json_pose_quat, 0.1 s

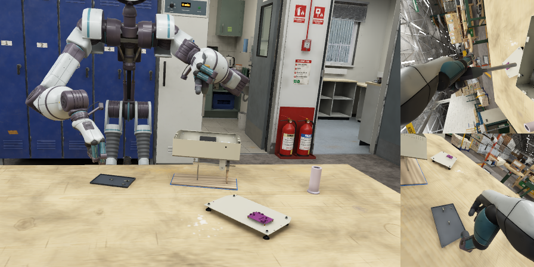R 799 -101 79, -6 11 -99, 91 41 -1, 30, tips 23 21 139, 25 89 135, 8 54 93. L 823 349 401, 49 77 -41, -86 49 -9, 0, tips 84 -118 98, 31 -47 91, 8 -51 82. Base. Camera 2123 27 532, -95 19 -24, 18 98 6
{"right": {"position": [0.799, -0.101, 0.079], "rotation": [0.053, -0.541, -0.839, -0.028], "gripper": 0.030, "thumb": [0.023, 0.021, 0.139], "index": [0.025, 0.089, 0.135], "middle": [0.008, 0.054, 0.093]}, "left": {"position": [0.823, 0.349, 0.401], "rotation": [0.488, -0.443, 0.714, 0.237], "gripper": 0.000, "thumb": [0.084, -0.118, 0.098], "index": [0.031, -0.047, 0.091], "middle": [0.008, -0.051, 0.082]}, "base": [0.000, 0.000, 0.000]}

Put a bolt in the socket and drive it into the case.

{"right": {"position": [0.813, -0.088, 0.066], "rotation": [0.050, -0.543, -0.838, -0.031], "gripper": 0.025, "thumb": [0.024, 0.025, 0.134], "index": [0.026, 0.084, 0.136]}, "left": {"position": [0.815, 0.297, 0.419], "rotation": [0.494, -0.413, 0.736, 0.207], "thumb": [0.083, -0.117, 0.099], "index": [0.032, -0.047, 0.087], "middle": [0.007, -0.053, 0.077]}}
